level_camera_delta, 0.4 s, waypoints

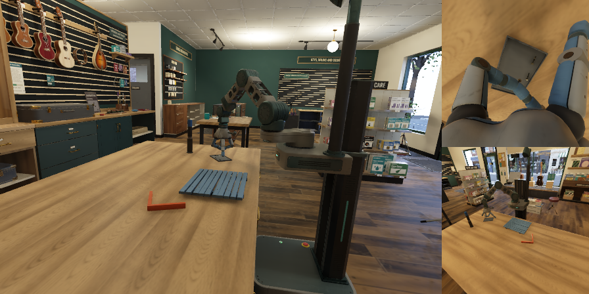R 20 353 1479, 0 100 0, -100 0 -3, 0, tips 0 -6 127, 118 0 143, 0 7 127, -117 0 144. Base. Camera 398, 1 21 98, 100 -4 0

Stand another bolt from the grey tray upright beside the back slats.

R507482409496506500500t500501500i500500499m500499499r501500502 B500500500
